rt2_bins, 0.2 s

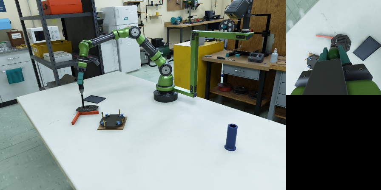R 511 -228 206, 34 2 -94, -36 -92 -15, 37. Camera 946 965 590, -56 -73 -38, -77 63 -6

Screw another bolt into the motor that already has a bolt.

0 128 128 129 128 128 128 255
